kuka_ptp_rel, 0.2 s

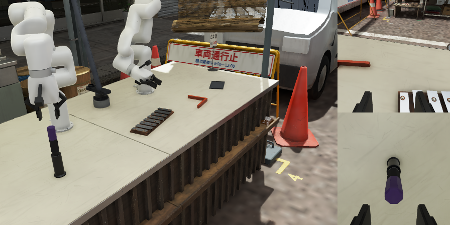R joints -14 -6 -19 115 -3 69 10, 434 -585 275, 1 -2 -100, -67 -74 1, 54. L joints 77 -21 -2 168 -78 72 145, 320 152 163, 89 24 -39, 26 -97 0, 50. Camera 1492 -1143 757, -58 70 -41, 78 63 -3

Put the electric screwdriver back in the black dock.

END
